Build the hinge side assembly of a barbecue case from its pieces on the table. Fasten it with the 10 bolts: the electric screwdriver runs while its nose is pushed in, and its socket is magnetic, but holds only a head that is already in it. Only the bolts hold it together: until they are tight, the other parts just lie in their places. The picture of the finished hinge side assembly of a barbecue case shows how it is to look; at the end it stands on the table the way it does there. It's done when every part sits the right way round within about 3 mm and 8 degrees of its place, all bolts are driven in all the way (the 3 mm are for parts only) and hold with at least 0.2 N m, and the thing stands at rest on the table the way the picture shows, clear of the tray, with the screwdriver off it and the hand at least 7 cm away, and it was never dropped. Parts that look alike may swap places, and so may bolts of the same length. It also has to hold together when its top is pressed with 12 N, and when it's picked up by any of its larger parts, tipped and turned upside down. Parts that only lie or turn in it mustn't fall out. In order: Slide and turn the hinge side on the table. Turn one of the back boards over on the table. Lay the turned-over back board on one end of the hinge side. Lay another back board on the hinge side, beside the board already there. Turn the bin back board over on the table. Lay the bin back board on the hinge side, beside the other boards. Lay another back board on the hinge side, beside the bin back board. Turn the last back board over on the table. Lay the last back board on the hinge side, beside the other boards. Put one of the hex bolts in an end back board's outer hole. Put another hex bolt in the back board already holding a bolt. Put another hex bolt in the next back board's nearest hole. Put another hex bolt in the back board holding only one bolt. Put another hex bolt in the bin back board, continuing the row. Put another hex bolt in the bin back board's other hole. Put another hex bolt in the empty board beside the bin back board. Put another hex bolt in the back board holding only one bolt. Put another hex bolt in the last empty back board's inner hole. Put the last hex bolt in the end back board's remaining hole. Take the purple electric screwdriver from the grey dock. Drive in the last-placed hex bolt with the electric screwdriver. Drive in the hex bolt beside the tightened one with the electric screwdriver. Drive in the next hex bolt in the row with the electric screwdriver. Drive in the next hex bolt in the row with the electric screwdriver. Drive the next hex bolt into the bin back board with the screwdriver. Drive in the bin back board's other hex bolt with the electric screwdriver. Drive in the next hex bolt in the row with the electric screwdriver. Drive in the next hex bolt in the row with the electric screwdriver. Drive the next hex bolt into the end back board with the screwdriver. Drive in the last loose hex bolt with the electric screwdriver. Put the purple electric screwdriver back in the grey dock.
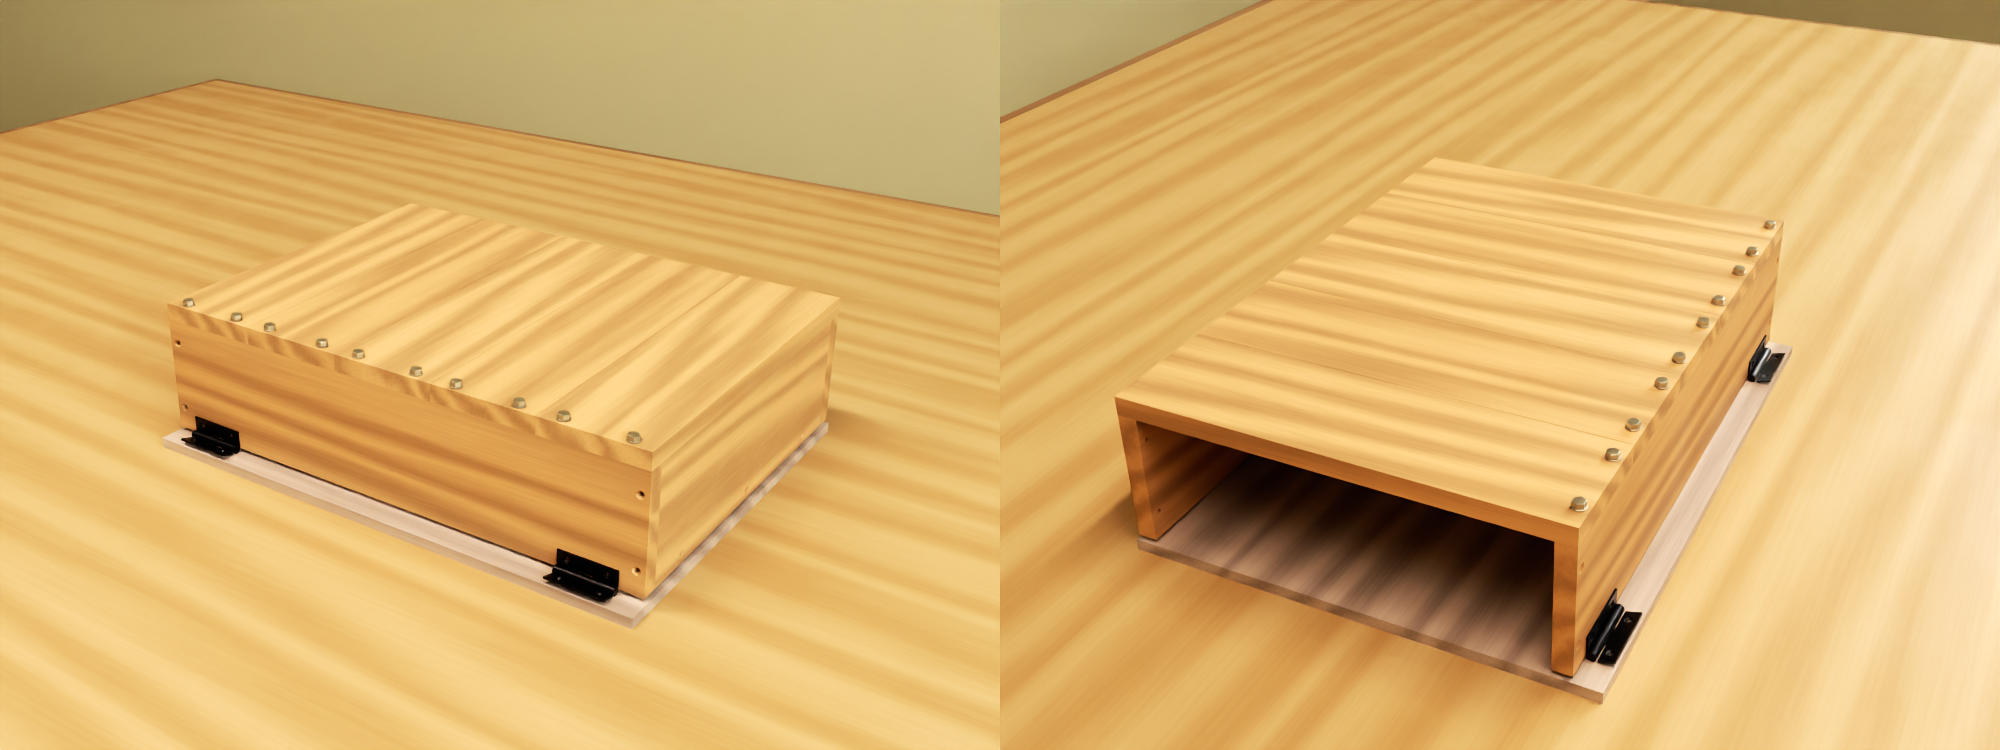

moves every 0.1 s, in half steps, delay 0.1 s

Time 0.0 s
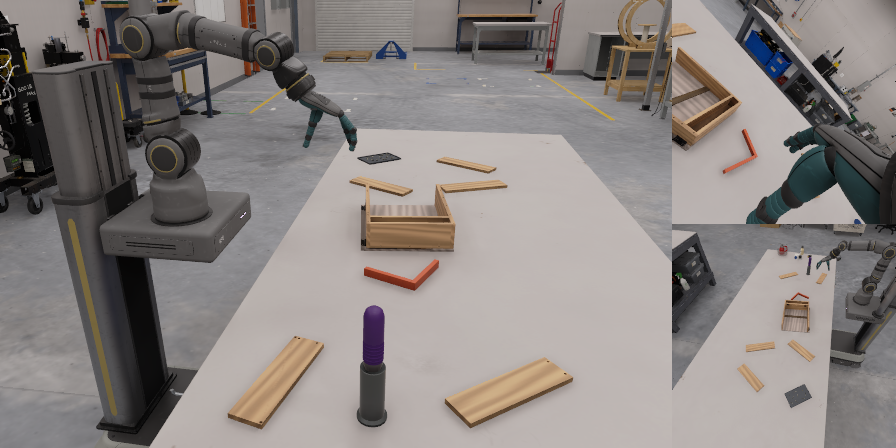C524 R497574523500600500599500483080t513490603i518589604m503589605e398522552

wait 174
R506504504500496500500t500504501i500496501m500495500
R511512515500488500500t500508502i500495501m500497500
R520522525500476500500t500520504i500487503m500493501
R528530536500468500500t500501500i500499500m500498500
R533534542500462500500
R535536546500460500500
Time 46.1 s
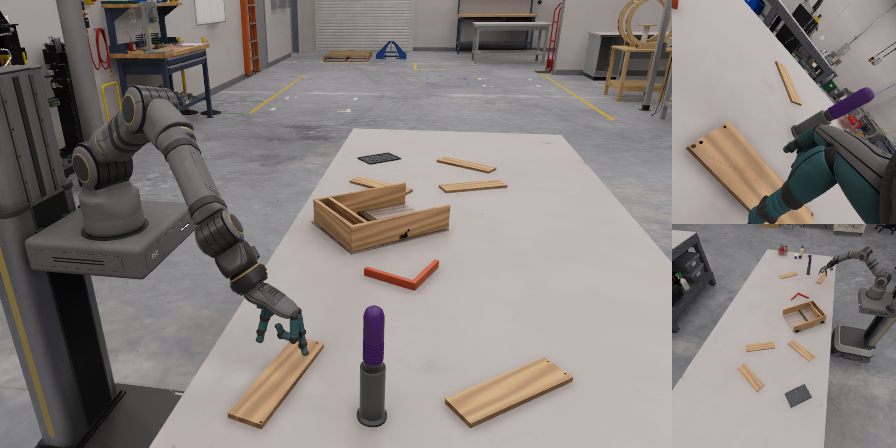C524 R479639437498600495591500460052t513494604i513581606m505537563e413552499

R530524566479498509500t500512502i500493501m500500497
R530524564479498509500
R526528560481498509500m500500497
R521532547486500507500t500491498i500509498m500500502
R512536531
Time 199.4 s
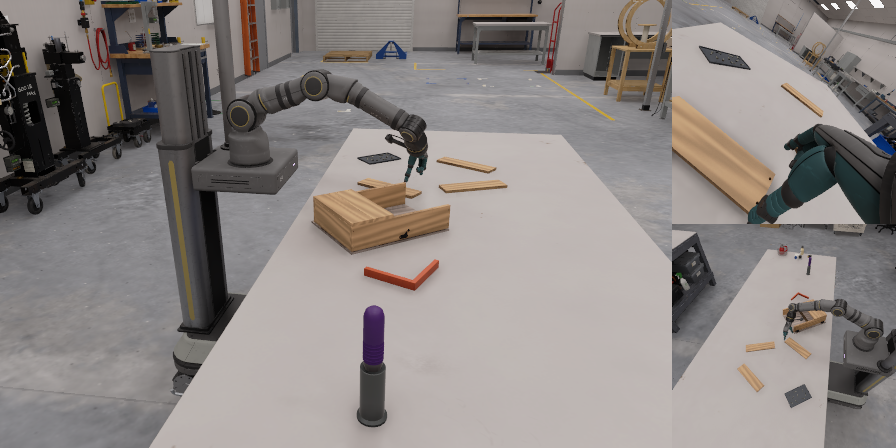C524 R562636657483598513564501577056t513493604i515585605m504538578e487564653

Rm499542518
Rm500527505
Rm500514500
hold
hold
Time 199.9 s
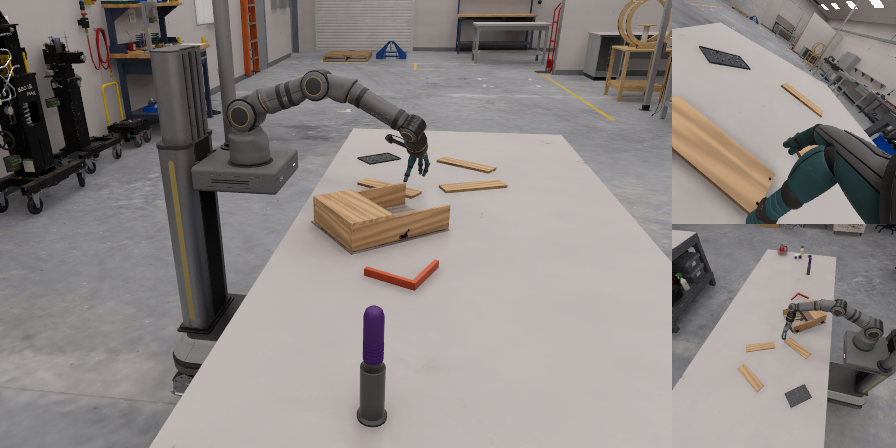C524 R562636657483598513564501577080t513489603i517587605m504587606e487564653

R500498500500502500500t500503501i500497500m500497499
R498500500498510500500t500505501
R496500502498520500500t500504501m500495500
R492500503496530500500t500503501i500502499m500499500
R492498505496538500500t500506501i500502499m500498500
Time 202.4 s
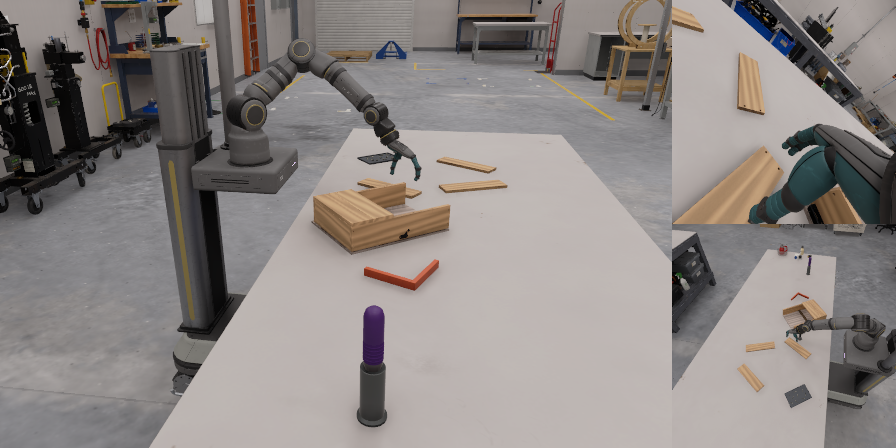C524 R555637663499600505584504446076t513495604i518583605m504584605e472547699

R493500508494544500500
R494500506494544500500
R494500504494544500500
R492500505496544500500
R492500505498544500500e498562530
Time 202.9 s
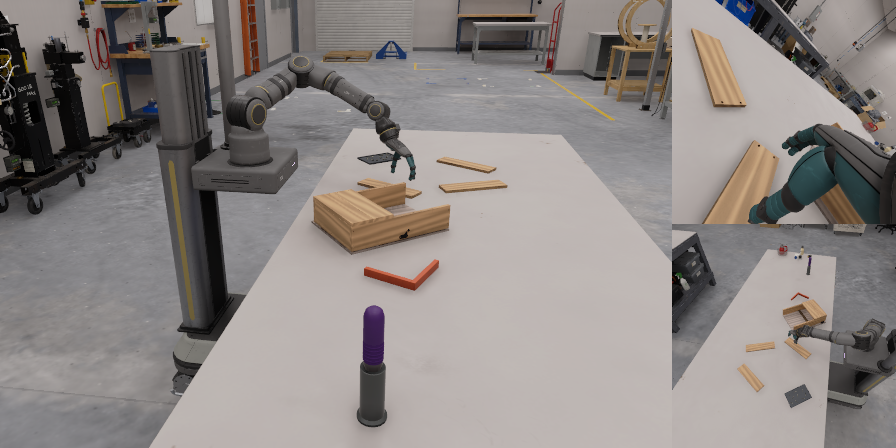C524 R554637665500600501561501420076t513495604i518583605m504584605e469562715

R492500505500544500500
R494502506500544500500
R492502503500544500500
R492500503500544502500
R492500503500544502500
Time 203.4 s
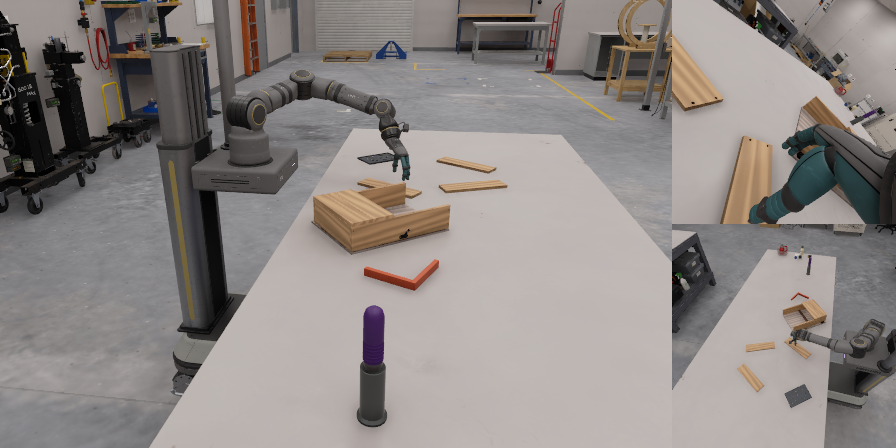C524 R552637666501600500530500405076t513495604i518583605m504584605e470574720

R494500506500544500500
R494500506500544500500
R494500504500544500500
R492500503500544500500
R492500503502544500500
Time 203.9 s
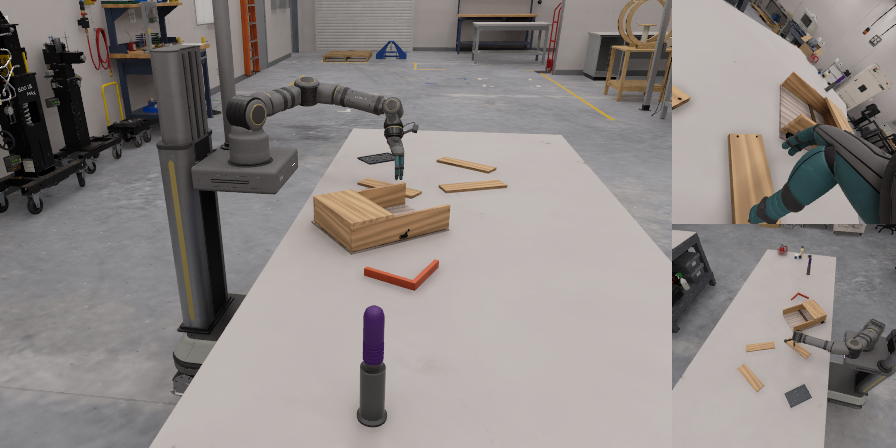C524 R551637667500600500495500400076t513495604i518583605m504584605e474579717

R494500504502544500500
R494500504502544500500
R494500504500544500500
R492500503500542500500
R492500503500540502500
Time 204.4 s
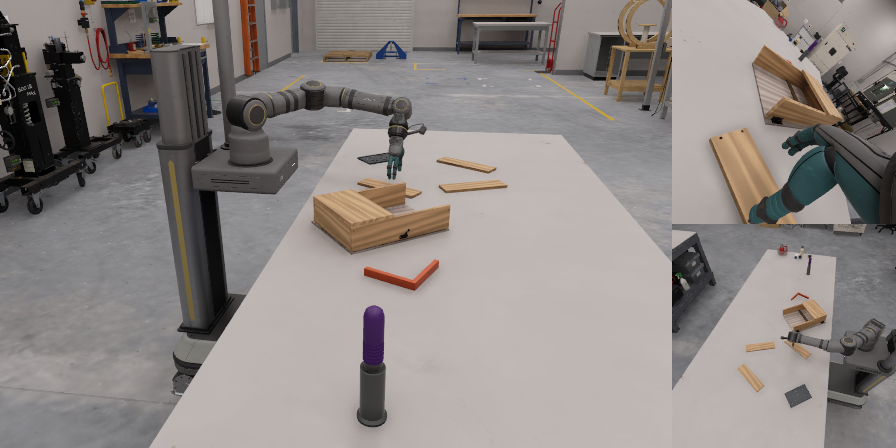C524 R549637668501600500461500408076t513495604i518583605m504584605e479582712

R494500504502536500500
R496500504502532500500
R496500502502526500500
R496500500500522500500
hold
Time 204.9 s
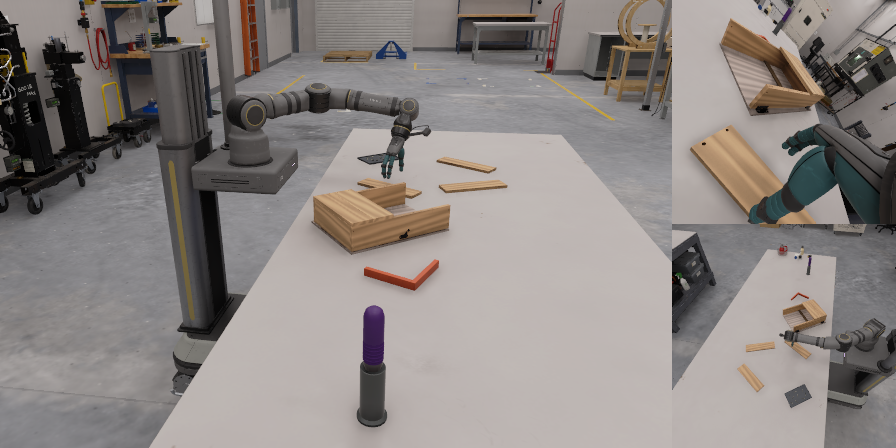C524 R548638669501600500439500421076t513495604i518583605m504584605e484583705

hold
hold
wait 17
R498502498
R498518500e500516500
R498536502
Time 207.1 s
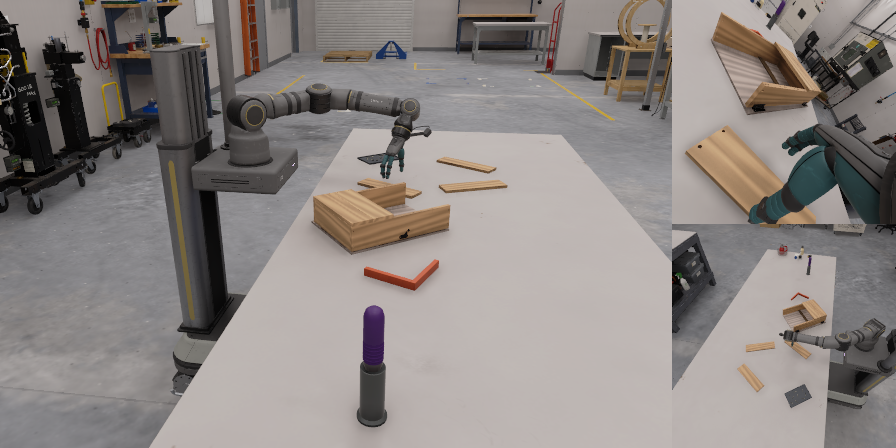C524 R548638669501600500436500423076t513495604i518583605m504584605e484583704

R500548502
R500548502502500500500
R498544500
R498536500
R500522498
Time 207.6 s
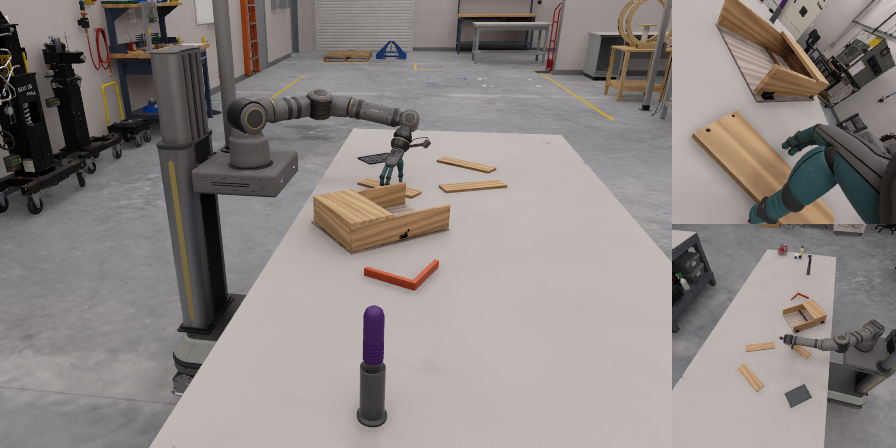C524 R547648670500600501436501423076t513495604i518583605m504584605e485588704

R500510498500500500500
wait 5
R500500498
R500502498
R500506498
R500506500
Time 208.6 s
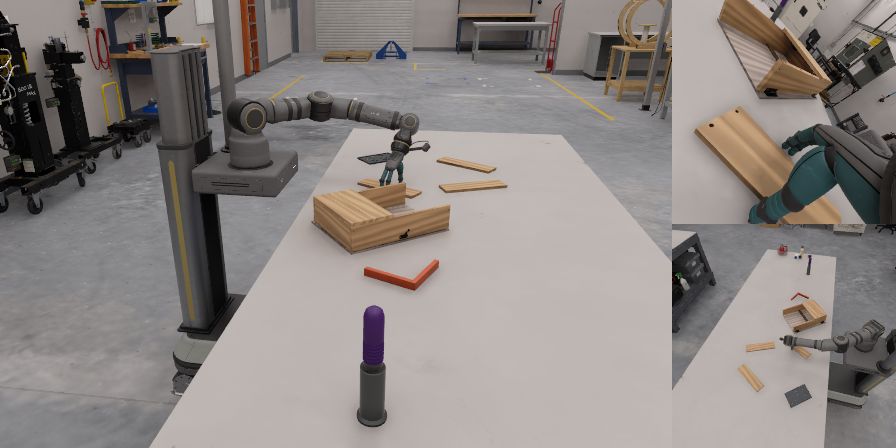C524 R547650670500600500436501423076t513495604i518583605m504584605e485589703

R500506500
R500500498
hold
R500498498
hold
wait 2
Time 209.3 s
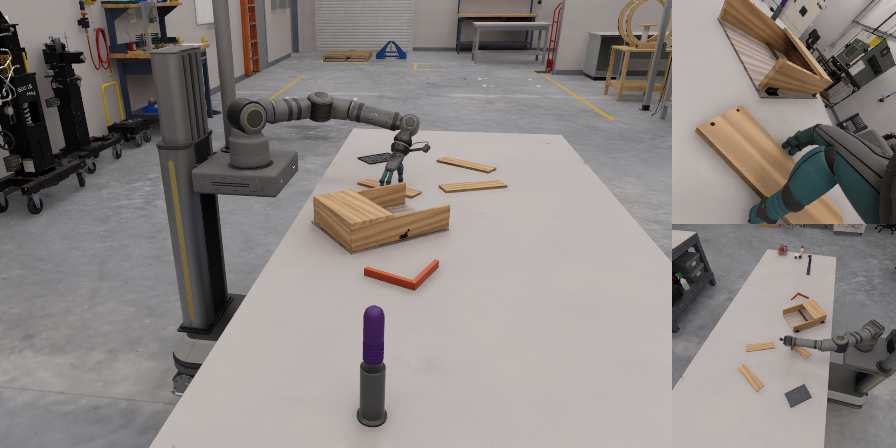C524 R547651670500600500436501423076t513495604i518583605m504584605e485590703

hold
Rt500503500i500499500m500499500
Rt500508500i500494500m500493500
Rt500513500i500489500m500488500
Rt500506500i500489500m500488500
Rt500506500i500496500m500495500
Rt500507500m500499500
Rt500517500i499495500m500498500
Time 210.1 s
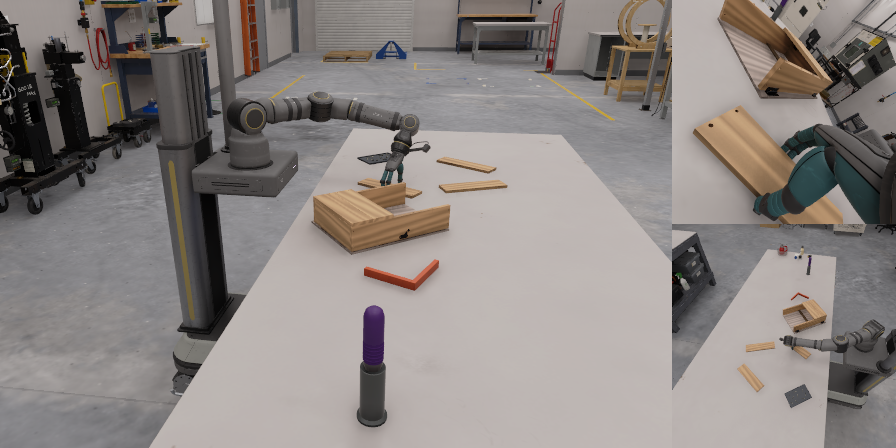C524 R547651670500600500436501423059t513502604i518574605m504574605e485590703

Rt501525498i499488500m500494500
Rt501525497i499486499m500493499
Ri500485499m500491499
R500486498
R500464498
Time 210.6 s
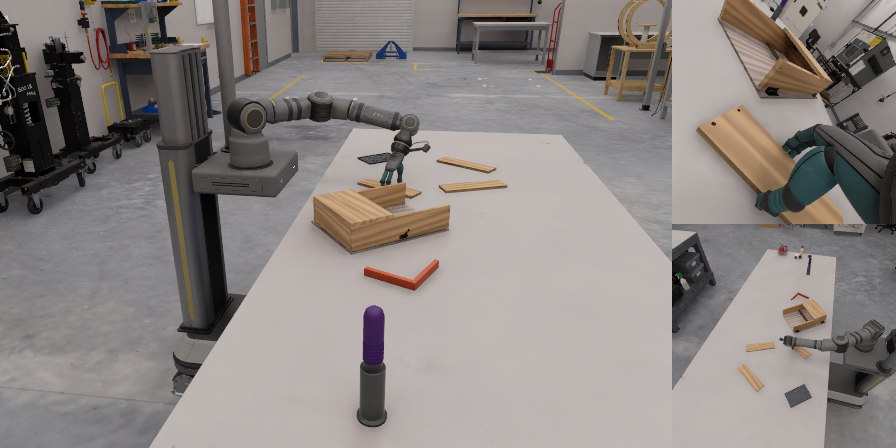C524 R547651670500600500436501423056t513506605i518575605m503575605e485590703

R500448498
R500444500
R500458500t501522497
hold
hold
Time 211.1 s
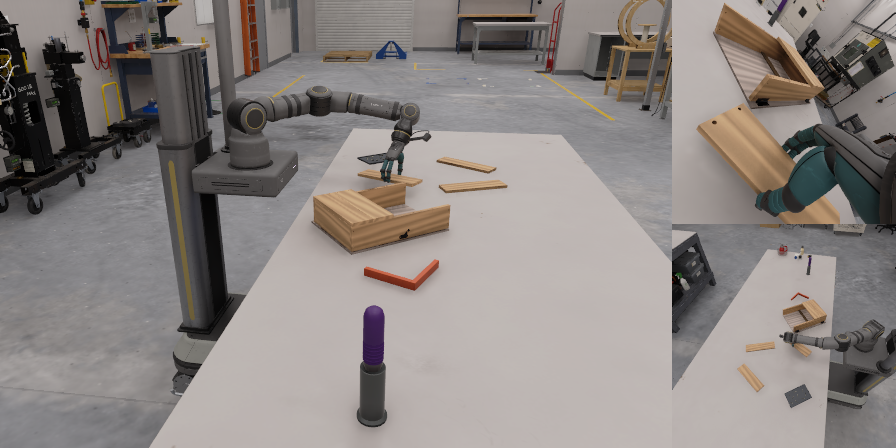C524 R548641670501600501436501423056t513506605i518575605m503575605e485585704

Rm500492499
Rt501521498i500487500
hold
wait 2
Rt501522497i499486499
Rt501523497
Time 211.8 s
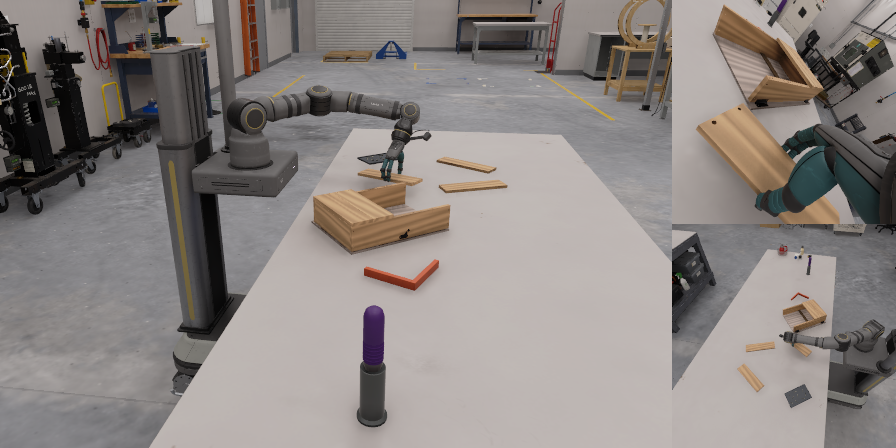C524 R548641670500600500436501423056t513506605i518575605m503575605e485585704

hold
hold
Rt501522497i500486500
hold
Rt500521498
hold
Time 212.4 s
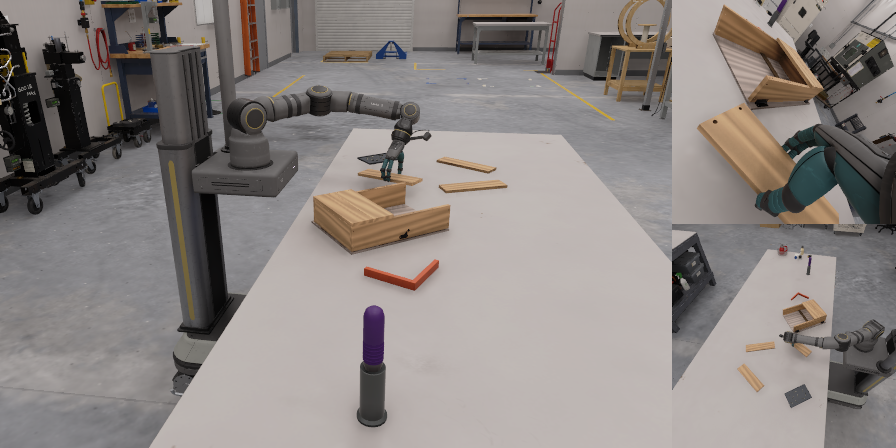C524 R548641670500600500436501423056t513506604i518575605m503575605e485585704

hold
hold
Rt501523497
Ri500486499
Rt502524497
Ri499485499m500491499
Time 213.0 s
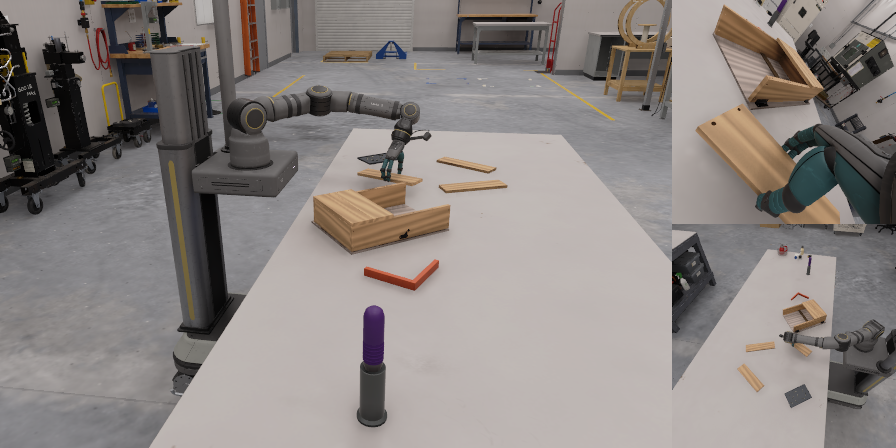C524 R548641670500600500436501423056t512506604i518575605m503575605e485585704

hold
Rt502523497
Ri500486500m500492499
R498496496
R497486490500492502500
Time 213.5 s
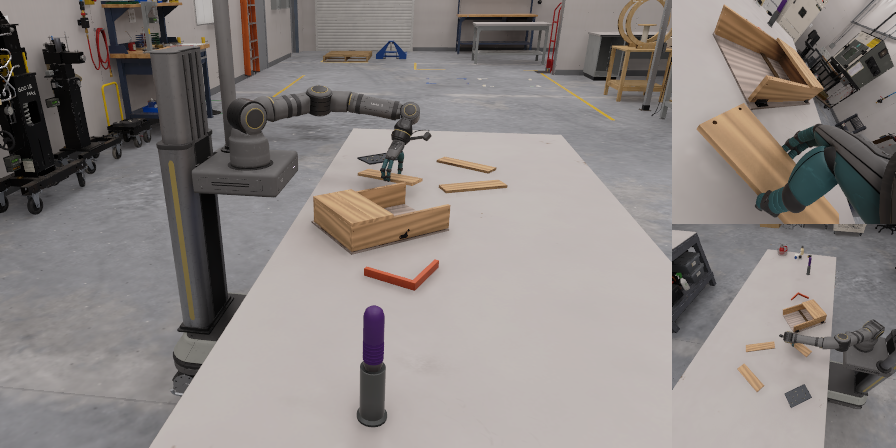C524 R548641670500600500436501423056t513506605i517575605m503575605e485585704

R497472482500482502500t501522497
R496456474500472500500
R494444466500464500500i500485499
R492438461500460500500
R491436457498458502500e468462528
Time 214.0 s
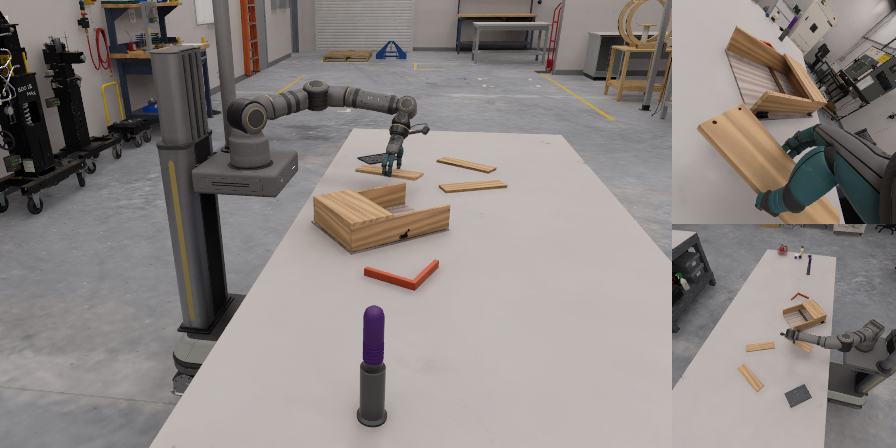C524 R547634666500600501448501415056t513506604i518575605m503575605e481580708

R491436457498458502500
R491436457498456502500t501521498i499487500
R493442457500456500500
R493452457500458500500t501520498
R493468457500458500500t501521498
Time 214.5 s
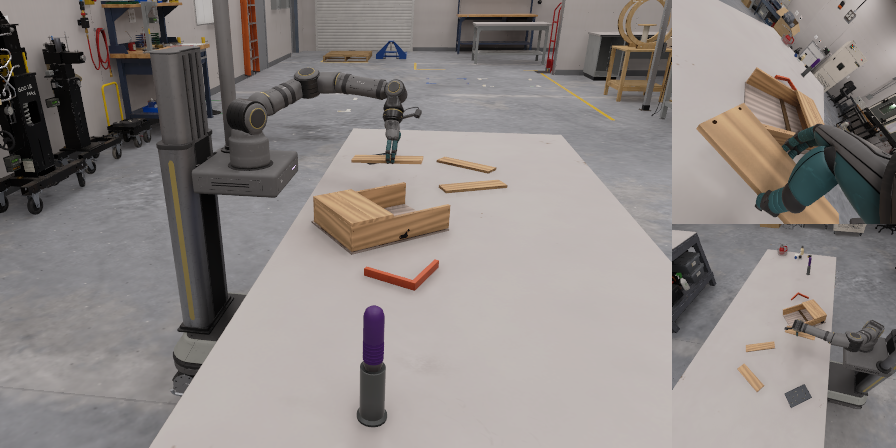C524 R545620657499600500480500402056t513506604i518575605m503575605e474570712

R491480457498458502500
R491492457498456502500t501522497i500486499e478470505
R491496457498458500500
R493498457500458500500t501523497i500485499
R493500459500458500500t501522497
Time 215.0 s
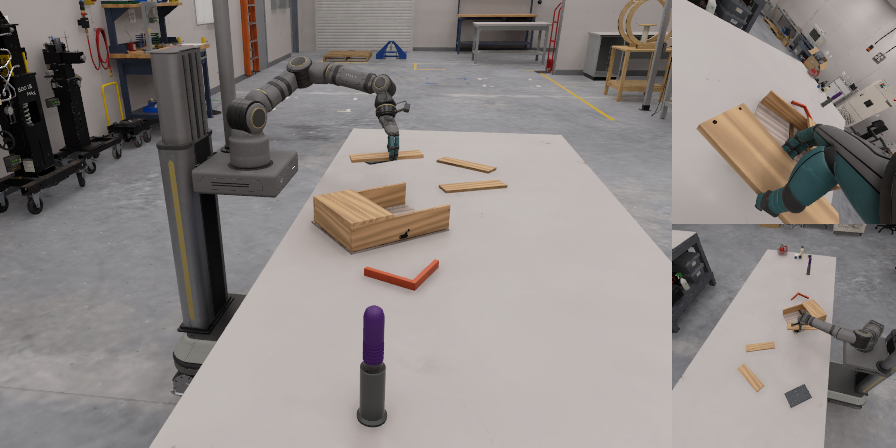C524 R543616648498600499513499401056t513506604i518575605m503575605e469562713

R493500457500456502500i500486500
R493498457498456500500t501521498i500487500
R493498457498458500500t500520498
R491498457500458500500
R491500457500458502500m500493499
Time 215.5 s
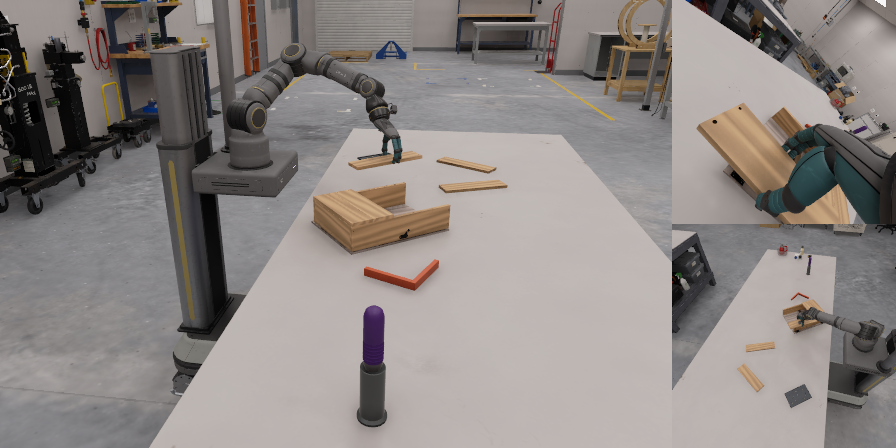C524 R541616639499600498546499411056t513506604i518575605m503575605e466550707

R491498455500458502500t501520498
R493500457500456500500t501521498
R493498457500456500500
R493500457502456500500
R493498457500458500500i499486500m500492500
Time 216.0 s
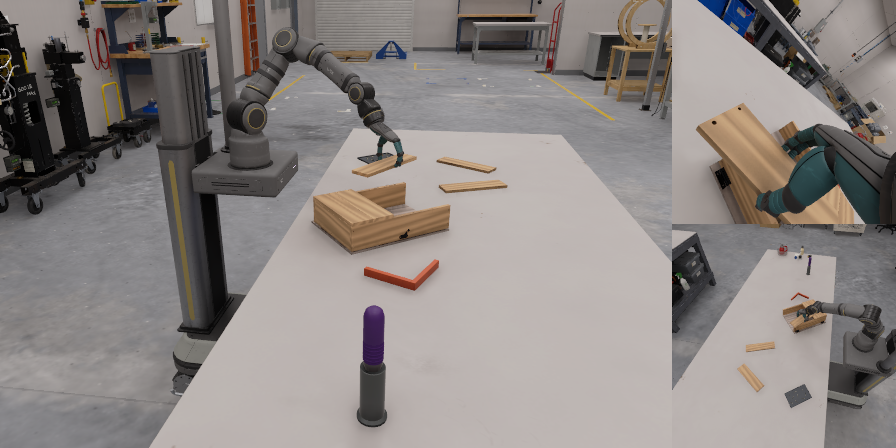C524 R539616630498600497573499431056t512506604i518575605m503575605e462537690

R493498457500458500500t502522497m500492499
R493496457500458500500
R493496457500456500500t502523497i500485499
R493498457500456500500t501523497m501491499
R491502457500456502500
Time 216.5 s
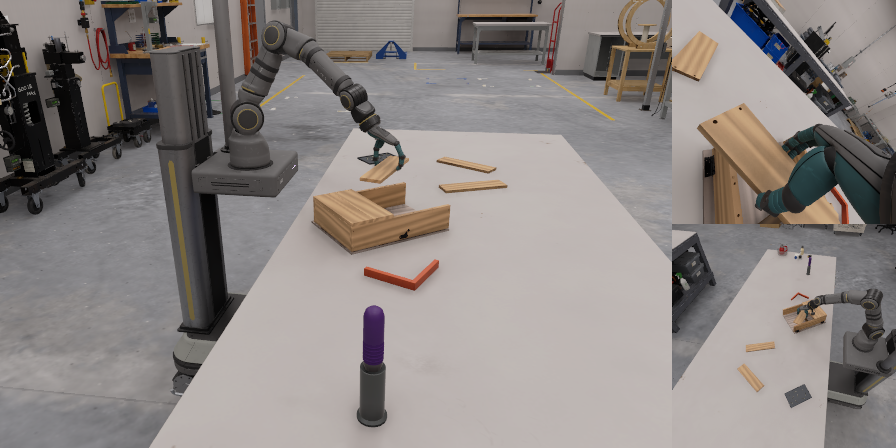C524 R537616621499600497591500459056t513506604i518575606m503575605e457531670

R491504457500456502500
R493510457500456500500t501522497i499486499m500492499
R493514459500456500500
R493518459500458500500
R493520459500458500500t501521498i500487500e527528458
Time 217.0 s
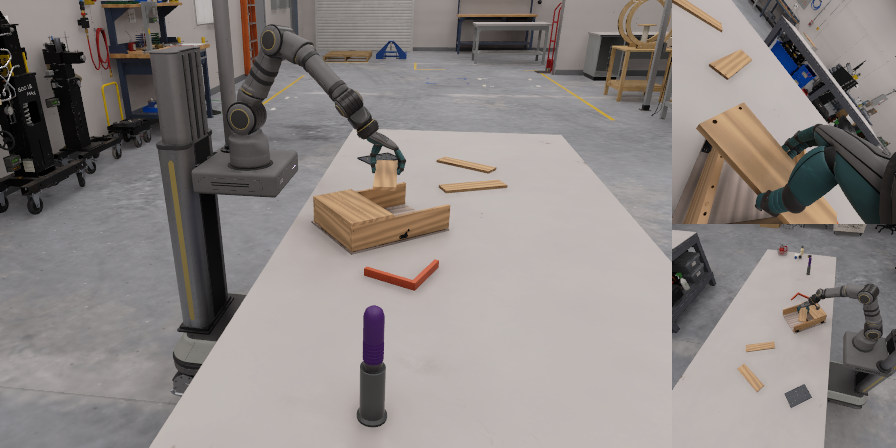C524 R535618611499600496600501492056t513506604i518575605m504575605e458533658

R493520459500458500500t501520498m500493499
R493520459500460500500t501519498i500488500
R492518463500464500500
R494516470500468500500i499487500
R496512476500474500500t501520498
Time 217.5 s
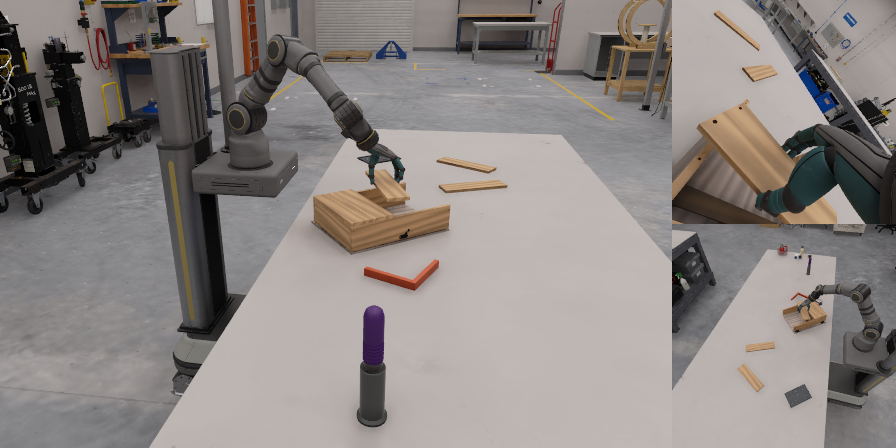C524 R533622602500600496597501524056t513506604i518575605m504575605e463540648

R495510478498478500500
R497506486m500492499
R498502494500494500500t501521497i500486499
hold
R500498500
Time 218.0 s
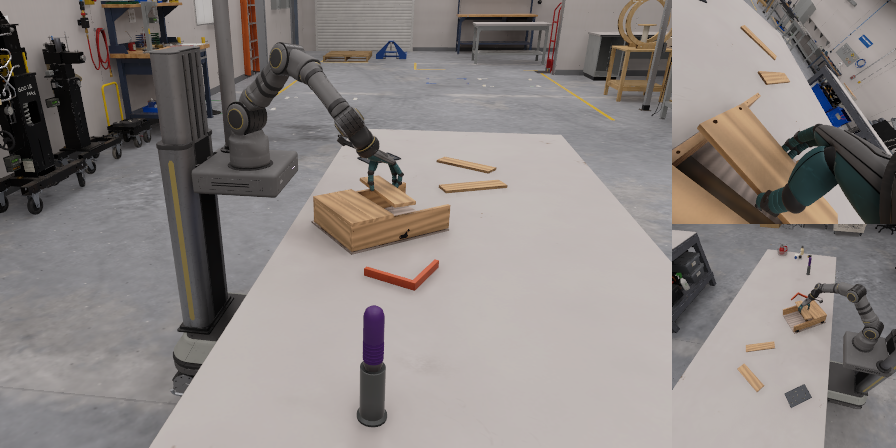C524 R532624598501600496592501538056t513506604i518575605m503575605e465544643

Rt501521498
Rt501520498i499487500m500493499
Rt501519498i499488500
Rt500518498i500489500
Rt500517499m500494500
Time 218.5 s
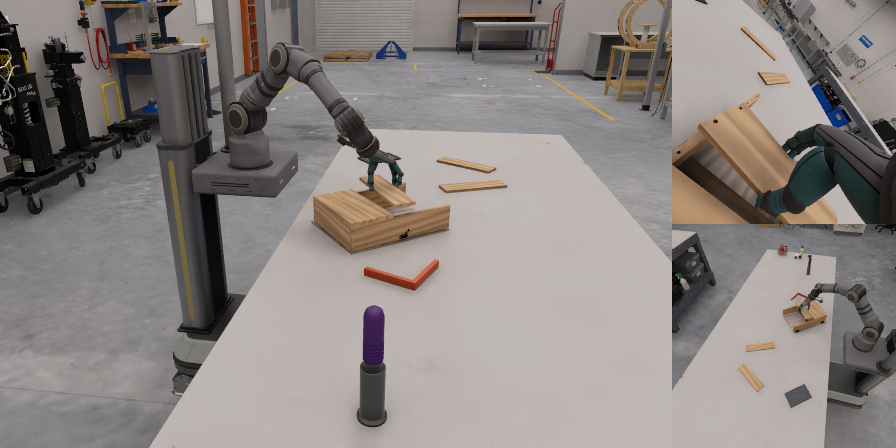C524 R532624598501600496592501539056t513506604i517575605m503575605e465545643

hold
hold
Rt501520498i499488500m500493499
Rt501522498i499486500m500492499
Rt501523497i499485500
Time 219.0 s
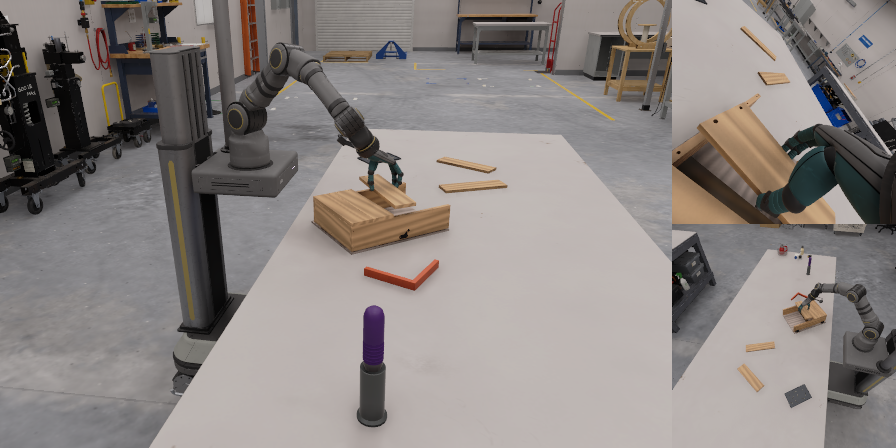C524 R532624598501600496592501538056t513506604i518575605m503575605e465545643

hold
Ri500485499m501491499
R500504500498500500500
R500518500496498498500
R500530502494498498500
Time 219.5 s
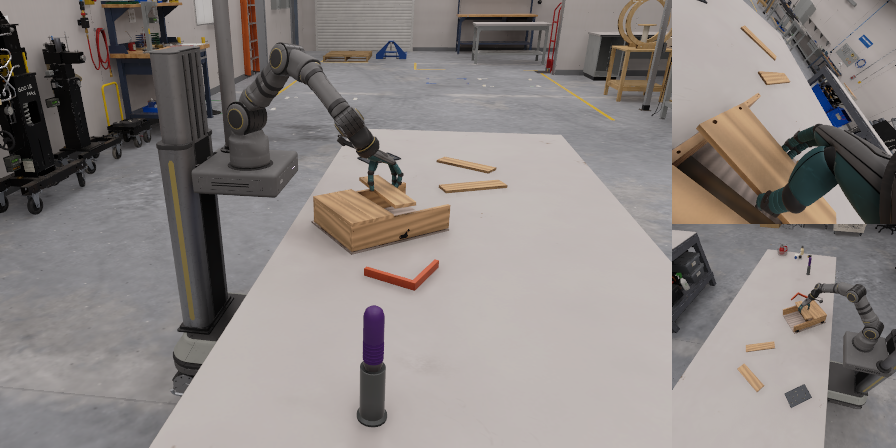C524 R532625598501600495592501538056t513506604i518574605m504575605e465545643

R498534500m500492499
R496526500i499486500
hold
R498504500t502522498
Rt502522497
